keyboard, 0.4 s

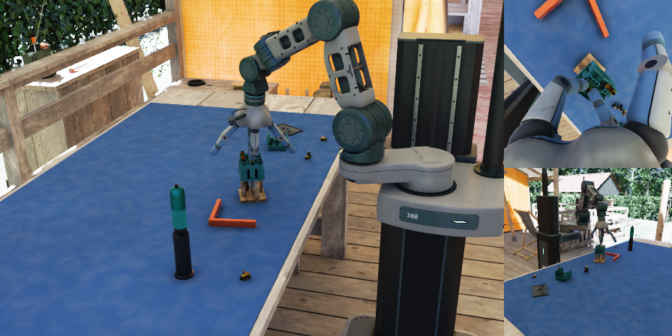R -19 666 1646, -7 99 9, -10 -9 99, 5, tips 0 -12 158, 111 0 148, 0 12 158, -117 0 145. Base. Camera 823, -1 40 92, 100 3 0

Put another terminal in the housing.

> a2 f4 w1 k3 l2 x5
